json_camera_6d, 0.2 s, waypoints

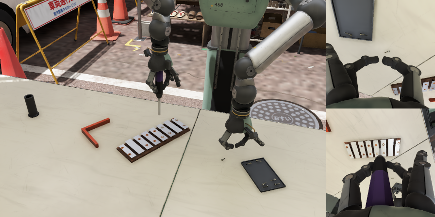R -13 -80 1178, -1 83 56, 76 -36 54, 21, tips 0 -22 144, 23 87 142, 0 18 145, -23 78 145. L 260 144 1118, -2 84 54, -95 16 -28, 5, tips 0 12 129, 23 -102 129, 0 -11 131, -23 -101 130. Base. Camera 808, 1 -83 -56
{"right": {"position": [-0.013, -0.080, 1.178], "rotation": [-0.652, -0.429, 0.625, 0.758, -0.361, 0.543], "gripper": 0.021, "thumb": [0.000, -0.022, 0.144], "index": [0.023, 0.087, 0.142], "middle": [0.000, 0.018, 0.145], "ring": [-0.023, 0.078, 0.145]}, "left": {"position": [0.260, 0.144, 1.118], "rotation": [0.320, 0.517, -0.794, -0.947, 0.158, -0.279], "gripper": 0.005, "thumb": [0.000, 0.012, 0.129], "index": [0.023, -0.102, 0.129], "middle": [0.000, -0.011, 0.131], "ring": [-0.023, -0.101, 0.130]}, "base": [0.000, 0.000, 0.000]}

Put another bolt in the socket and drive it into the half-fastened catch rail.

{"right": {"position": [-0.013, -0.080, 1.179], "rotation": [-0.653, -0.429, 0.624, 0.758, -0.361, 0.543], "gripper": 0.007, "thumb": [0.000, 0.002, 0.133], "index": [0.023, 0.089, 0.140], "middle": [0.000, -0.016, 0.126], "ring": [-0.023, 0.078, 0.145]}, "left": {"position": [0.253, 0.141, 1.127], "rotation": [-0.137, 0.540, -0.831, -0.990, -0.095, 0.102], "gripper": 0.006, "thumb": [0.000, 0.012, 0.129], "index": [0.023, -0.102, 0.129], "middle": [0.000, -0.011, 0.131], "ring": [-0.023, -0.102, 0.130]}, "base": [0.000, 0.000, 0.000]}
